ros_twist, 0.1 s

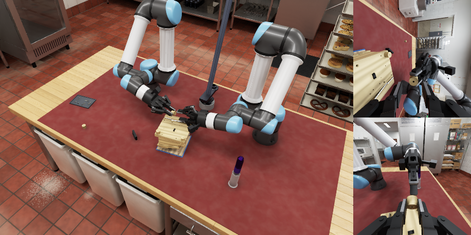R 411 -31 259, 0 96 -28, 100 0 -2, 21. L 416 46 267, 0 -96 -29, 0 -29 96, 40. Camera 1221 484 1143, -62 -36 -70, -52 85 2

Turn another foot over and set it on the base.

right_twist: {linear: {x: -0.050, y: -0.057, z: -0.026}, angular: {x: -0.69, y: 0.35, z: -0.12}}
right_gripper: {position: 0.009}
left_twist: {linear: {x: 0.002, y: 0.185, z: -0.003}, angular: {x: 0.89, y: -0.01, z: 0.02}}
left_gripper: {position: 0.040}
